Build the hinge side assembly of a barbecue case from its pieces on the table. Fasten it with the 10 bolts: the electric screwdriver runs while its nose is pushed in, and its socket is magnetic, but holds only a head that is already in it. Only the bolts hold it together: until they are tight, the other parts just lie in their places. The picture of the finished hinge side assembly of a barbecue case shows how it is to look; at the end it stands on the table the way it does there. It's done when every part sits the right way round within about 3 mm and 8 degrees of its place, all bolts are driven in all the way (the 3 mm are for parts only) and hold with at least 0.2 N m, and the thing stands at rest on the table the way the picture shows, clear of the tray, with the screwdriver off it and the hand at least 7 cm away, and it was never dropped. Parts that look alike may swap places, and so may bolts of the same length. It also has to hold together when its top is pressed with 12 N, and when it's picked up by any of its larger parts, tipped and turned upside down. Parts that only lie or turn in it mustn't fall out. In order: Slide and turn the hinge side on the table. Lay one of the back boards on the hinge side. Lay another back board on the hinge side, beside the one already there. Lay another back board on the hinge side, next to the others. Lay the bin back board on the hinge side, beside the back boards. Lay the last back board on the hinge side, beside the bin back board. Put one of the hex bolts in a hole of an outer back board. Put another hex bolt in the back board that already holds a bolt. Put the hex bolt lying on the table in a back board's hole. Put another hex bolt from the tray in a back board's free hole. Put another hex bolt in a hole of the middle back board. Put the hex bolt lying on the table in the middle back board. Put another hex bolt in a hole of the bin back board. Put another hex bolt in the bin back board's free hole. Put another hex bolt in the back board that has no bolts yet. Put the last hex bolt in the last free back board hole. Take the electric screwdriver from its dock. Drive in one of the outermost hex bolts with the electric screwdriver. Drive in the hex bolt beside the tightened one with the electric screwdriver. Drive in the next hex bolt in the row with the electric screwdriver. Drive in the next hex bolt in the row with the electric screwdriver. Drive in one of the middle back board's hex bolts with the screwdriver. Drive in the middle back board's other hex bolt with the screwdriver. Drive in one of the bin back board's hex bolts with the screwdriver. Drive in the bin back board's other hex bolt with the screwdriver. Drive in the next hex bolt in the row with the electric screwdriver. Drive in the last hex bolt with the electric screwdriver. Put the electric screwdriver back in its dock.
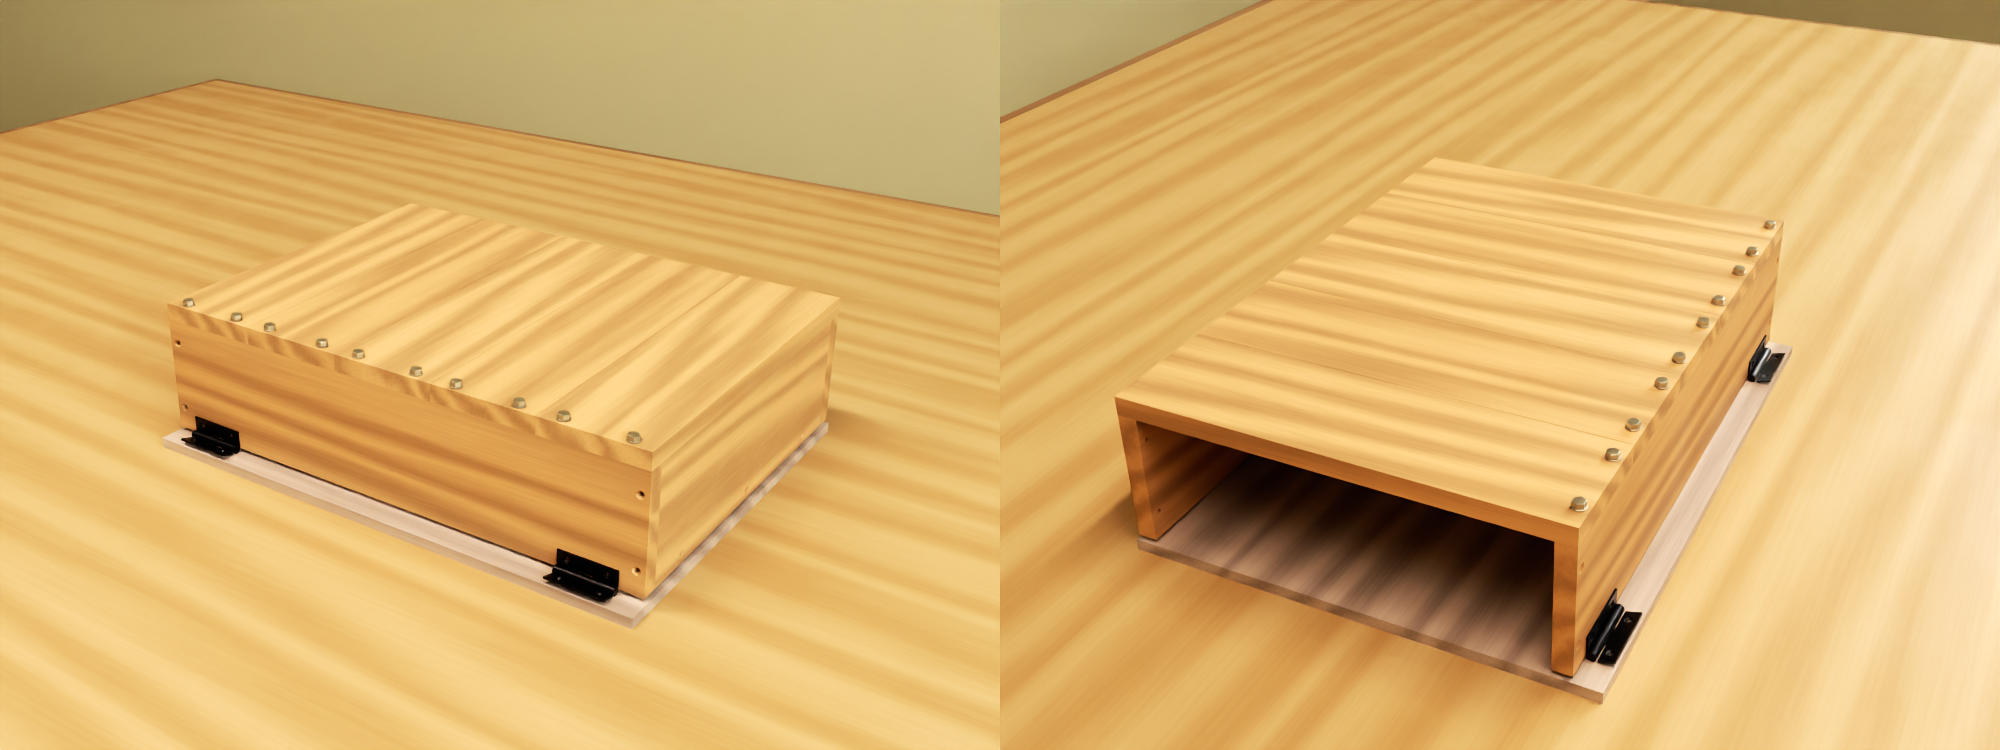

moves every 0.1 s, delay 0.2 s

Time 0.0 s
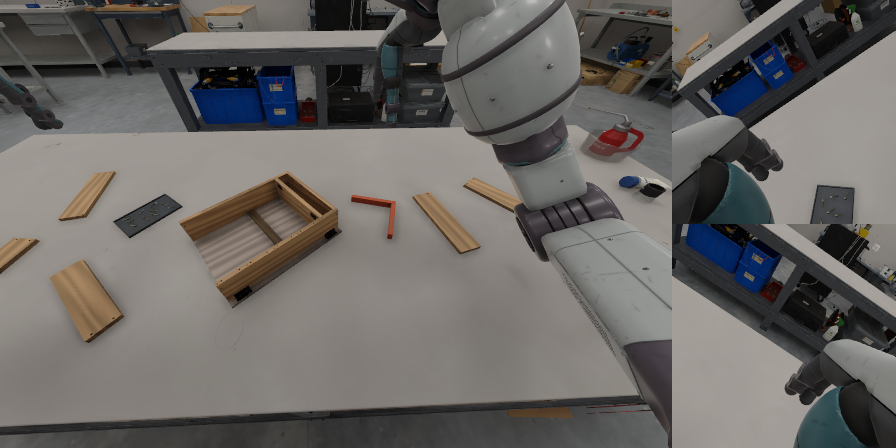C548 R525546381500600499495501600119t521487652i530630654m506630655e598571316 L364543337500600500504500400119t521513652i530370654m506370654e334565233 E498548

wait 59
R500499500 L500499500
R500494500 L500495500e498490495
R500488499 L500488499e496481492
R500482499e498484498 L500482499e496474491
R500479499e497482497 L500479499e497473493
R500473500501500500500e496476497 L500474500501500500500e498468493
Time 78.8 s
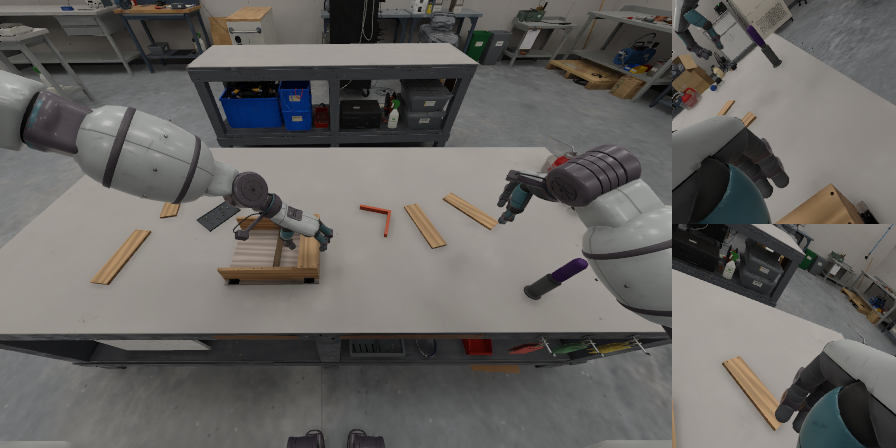C550 R617613359502600505546495588043t521527653i530589655m505590654e651601235 L476639347503600509400503499072t521488653i530396655m506396655e373509309 E500550

hold
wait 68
L500497500
L500492500
L500489500
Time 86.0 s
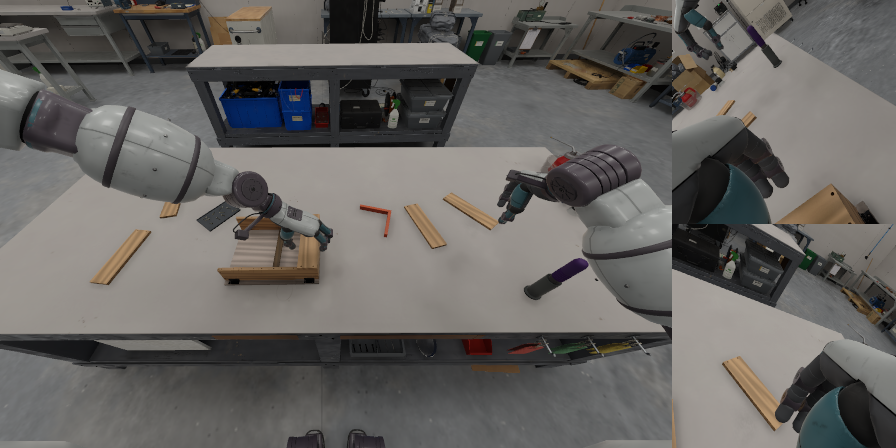C551 R617613359502600505546495588043t521527653i530589655m505590654e651601235 L476639347503600509400503499072t521488653i530396655m506396655e373509308 E500550

L500488500e494498494
L500491500
L499495501
L499502499
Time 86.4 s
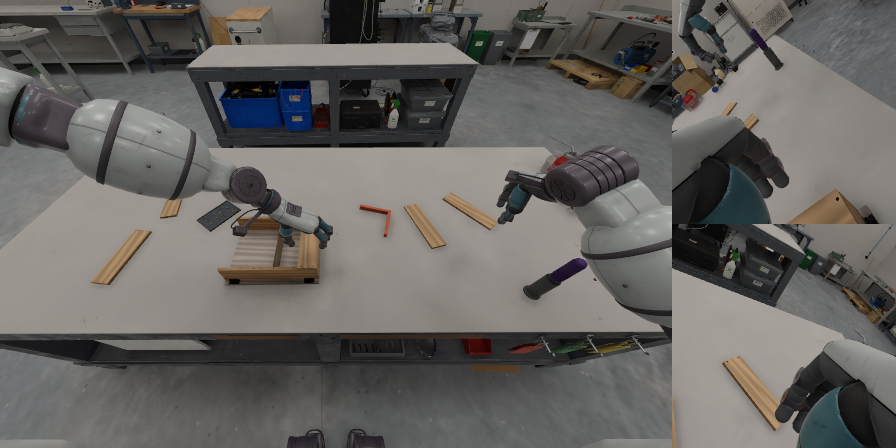C551 R617613360502600506546494588043t521527653i530589655m505590654e651601236 L476635348503599510400503499072t521488653i530396655m506396655e371509307 E500550

hold
hold
hold
B498500500
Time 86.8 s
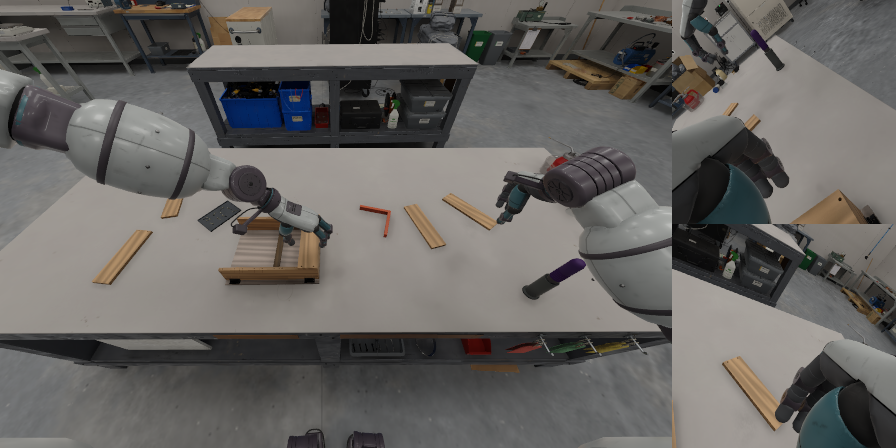C551 R617614360502600505546495588043t521527653i530589655m505590654e651601235 L476636348503600509400503499072t521488653i530396655m506396655e371509307 E500550

B489503500
B475506500
B459510500
B448512501
B443513501
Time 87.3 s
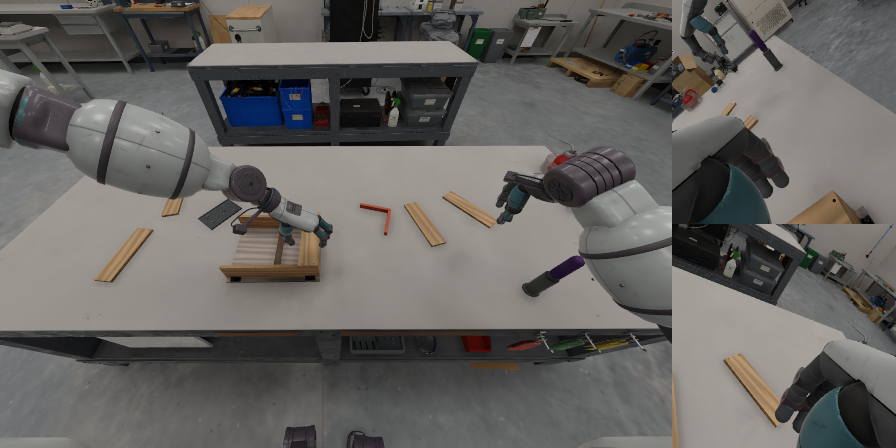C551 R617615359502600504546496588043t521527653i530589655m505590654e650601231 L475636347503600508400503499072t521488653i530396655m506396655e370509302 E500550

B445513501
B453511500
B466508500
B483504500
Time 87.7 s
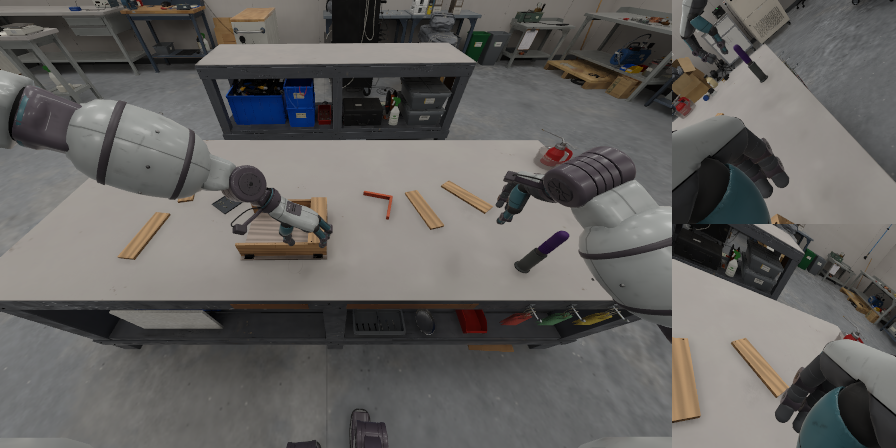C550 R617614360502600506546494588043t521526653i530589655m505590654e651602237 L476635348503599510400503499072t521488653i530396655m506396655e371509309 E500550

hold
hold
hold
hold
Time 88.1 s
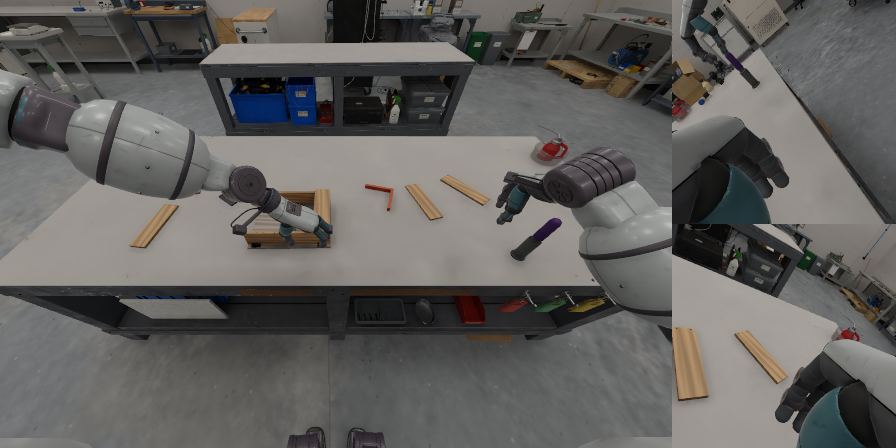C550 R617614360502600506546494588043t521527653i530589655m505590654e651602236 L476635348503599510400503499072t521488653i530396655m506396655e371509308 E500550

hold
hold
hold
hold
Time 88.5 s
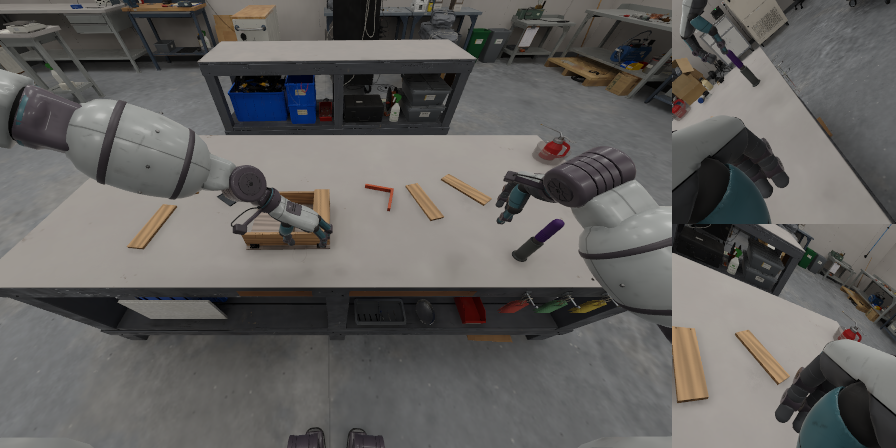C550 R617614360502600505546495588043t521527653i530589655m505590654e651602236 L476635348503600509400503499072t521488653i530396655m506396655e371509307 E500550

hold
hold
hold
hold
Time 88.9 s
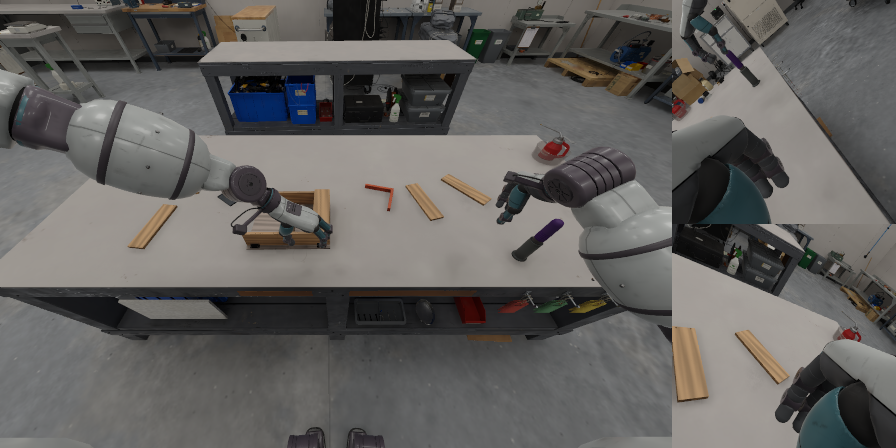C551 R617614360502600505546495588043t521527653i530589655m505590654e651601235 L476636348503600509400503499072t521488653i530396655m506396655e371509307 E500550

hold
hold
hold
hold
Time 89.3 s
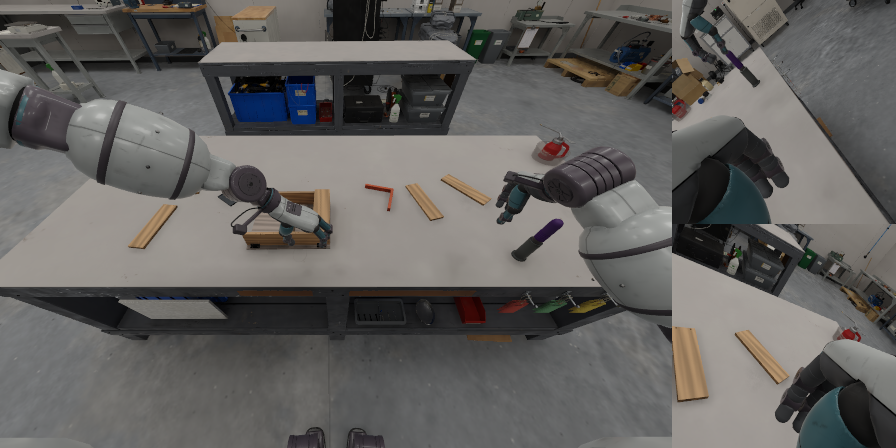C550 R617614360502600505546495588043t521527653i530589655m505590654e651602235 L476636348503600509400503499072t521488653i530396655m506396655e371509307 E500550

hold
R499501502t500498500i500502500m500502500
R498505508500502500500t500495500i500505500m500505500
R496510517500506500500t500498500i500502500m500502500
R492517530499510501500t500496500i500504500m500504500
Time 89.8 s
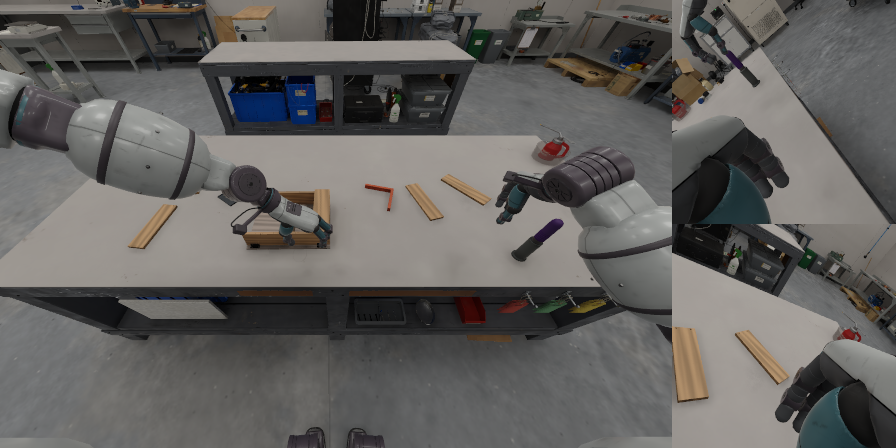C550 R617615361502600505547495588046t521525653i530591655m505592654e650602237 L476636348503600509400503499072t521488653i530396655m506396655e371509307 E500550

R490523540499512501500t500499500i500501500m500501500
R488527546499514500500t500495500i500504500m500504500
R488527548500515500500t501499500i500501500m500501500
R487526548500515500500t501496500i500504500m500504500
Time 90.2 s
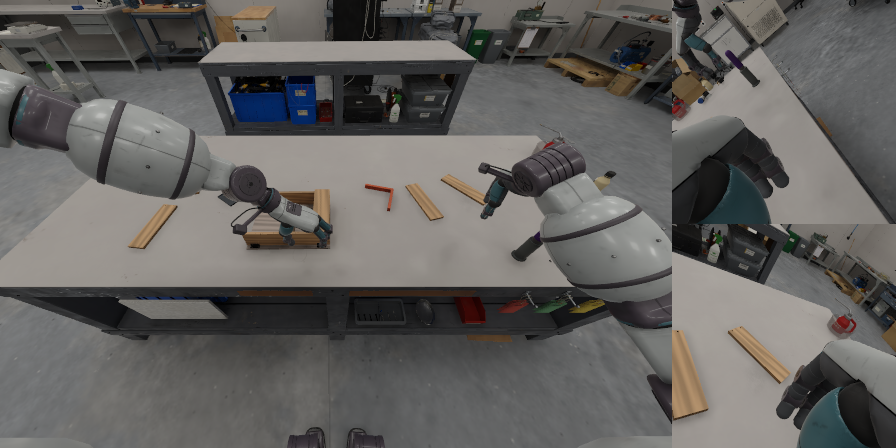C551 R613623375501600503561497579052t521522653i530594655m505595655e640610252 L476636348503600509400503499072t521488653i530396655m506396655e371509307 E500550

R487526548500515500500t500494500i500506500m500506500
R487527548500515500500t500491500i500508500m500508500
R488528549500515499500e460505545
R487529548500515499500
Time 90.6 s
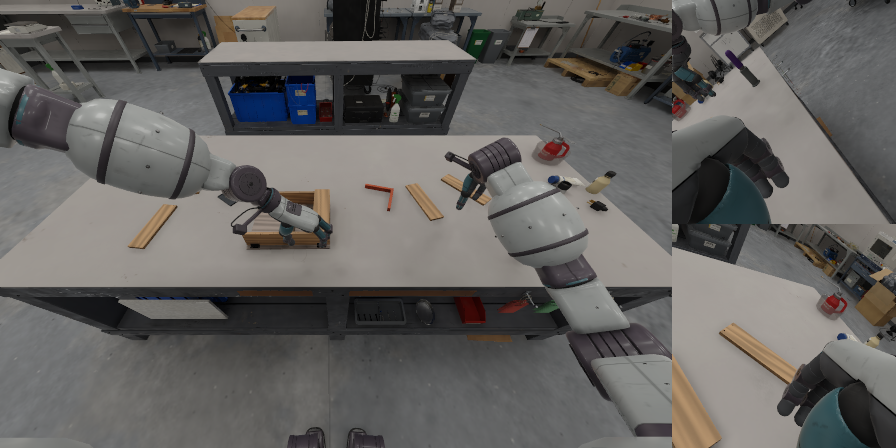C550 R608634395500600501576499565065t521515653i530601655m505601655e623617272 L476636348503600509400503499072t521488653i530396655m506396655e371509307 E500550

R487528548501515499500t500499500
R487528548501515500500
R489527549501515500500
R489527547500514500500
